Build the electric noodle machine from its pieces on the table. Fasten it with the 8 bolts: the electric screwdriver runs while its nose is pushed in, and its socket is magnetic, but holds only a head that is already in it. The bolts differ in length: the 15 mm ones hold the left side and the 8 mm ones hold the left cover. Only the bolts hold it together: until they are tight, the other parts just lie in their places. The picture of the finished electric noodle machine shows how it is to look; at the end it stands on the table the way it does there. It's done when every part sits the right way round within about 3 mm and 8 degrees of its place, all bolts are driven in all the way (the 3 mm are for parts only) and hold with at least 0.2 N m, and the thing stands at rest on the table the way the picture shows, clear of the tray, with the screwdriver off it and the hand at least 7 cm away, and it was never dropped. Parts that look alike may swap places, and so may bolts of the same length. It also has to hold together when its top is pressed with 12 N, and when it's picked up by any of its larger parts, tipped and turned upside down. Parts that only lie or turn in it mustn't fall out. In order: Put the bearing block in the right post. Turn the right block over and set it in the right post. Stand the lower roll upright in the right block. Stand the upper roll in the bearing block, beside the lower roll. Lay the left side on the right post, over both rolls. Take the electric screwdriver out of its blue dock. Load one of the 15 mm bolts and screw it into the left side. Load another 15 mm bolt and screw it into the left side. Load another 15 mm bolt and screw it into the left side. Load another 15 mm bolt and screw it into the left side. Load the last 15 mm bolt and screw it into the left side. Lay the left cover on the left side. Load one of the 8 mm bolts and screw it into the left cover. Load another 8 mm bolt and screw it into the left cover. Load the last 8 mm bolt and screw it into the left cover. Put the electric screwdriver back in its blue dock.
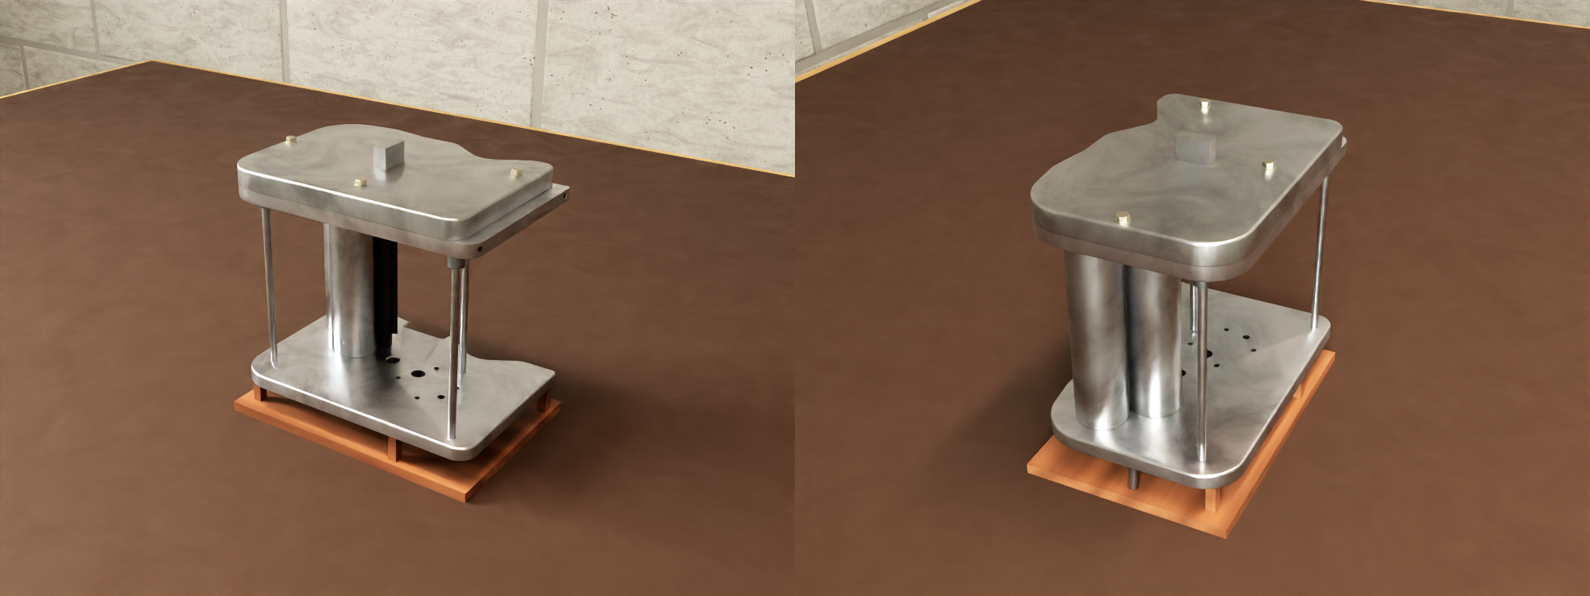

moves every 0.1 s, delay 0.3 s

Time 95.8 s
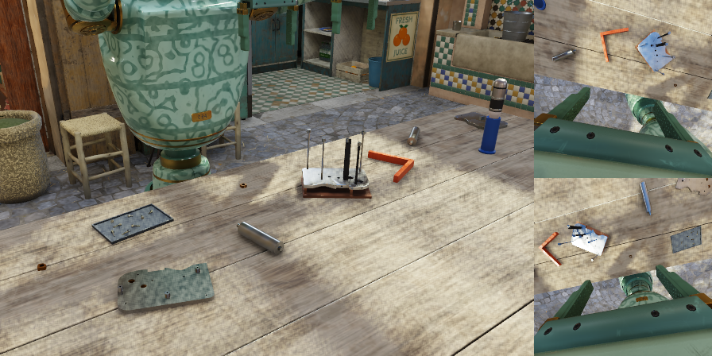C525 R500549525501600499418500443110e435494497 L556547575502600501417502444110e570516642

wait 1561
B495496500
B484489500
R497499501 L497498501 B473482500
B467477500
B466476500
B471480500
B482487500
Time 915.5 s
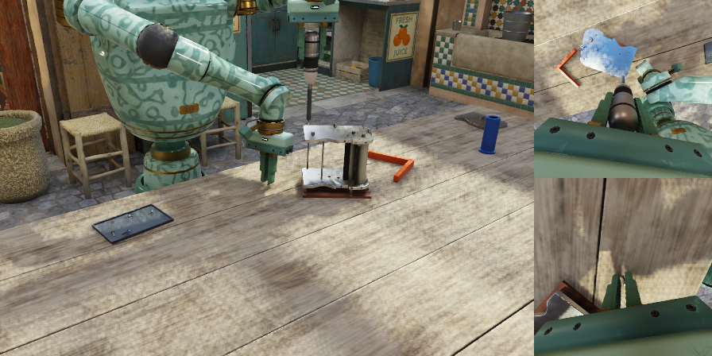C525 R500635539495600492415500553009e443546519 L527558546502600499400502493035e557518610

L500498501
L501499501
L501500501
L500501501
L499501501
L499498501
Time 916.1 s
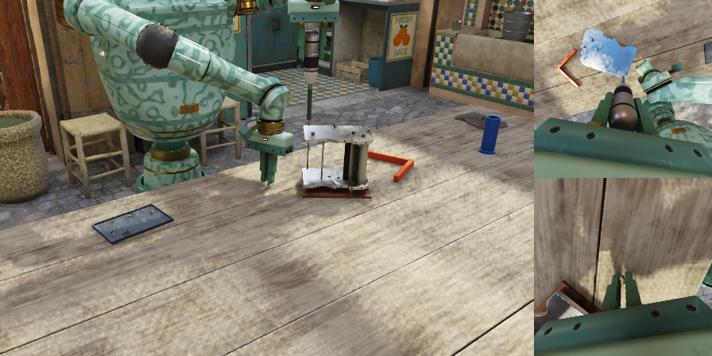C525 R500635539495600492415500553009e443546519 L527559546502600499400502493035e557518611

hold
hold
hold
hold
hold
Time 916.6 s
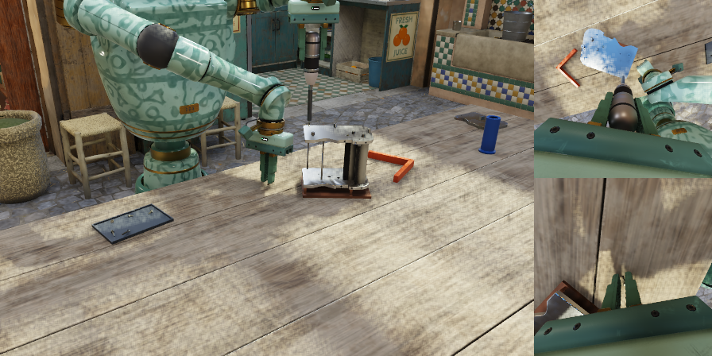C525 R500635539495600492415500553009e443547519 L527559546502600499400502493035e557518611

hold
L499499500
hold
L499500500
hold
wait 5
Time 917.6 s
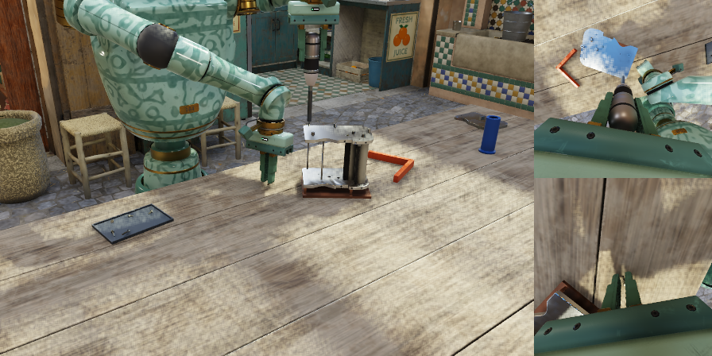C525 R500635539495600492415500553009e443546519 L527559546502600499400502493035e557518611

hold
L500500501
L499502501
L499503501
L499504501
L500503501
L499498501
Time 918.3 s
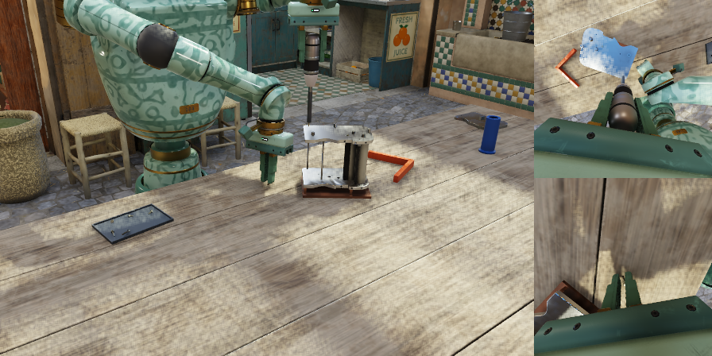C525 R500635539495600492415500553009e443546519 L527561546502600499400502493035e557519611

hold
hold
hold
hold
L500499500
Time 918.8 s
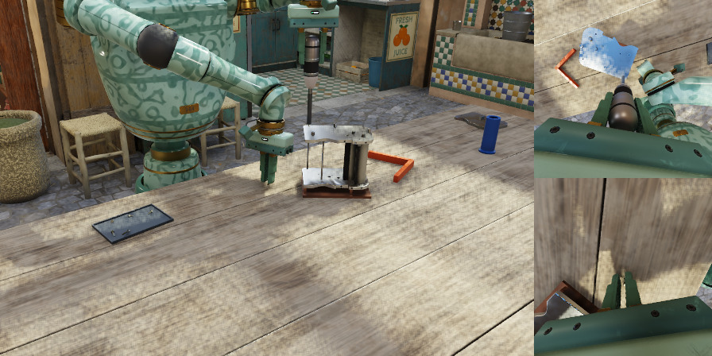C525 R500635539495600492415500553009e443547519 L527561546502600499400502493035e558519611

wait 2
L499500501
L499502501
L500503501
L500503500
hold
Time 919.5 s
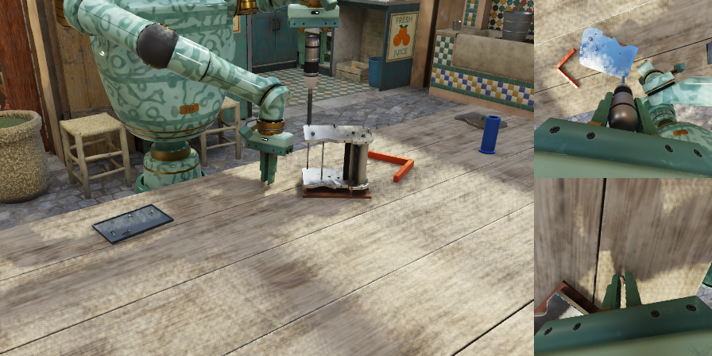C525 R500635539495599491415500553009e443546519 L527561546502600499400502493035e558519611

hold
hold
hold
hold
L500503501e500495502
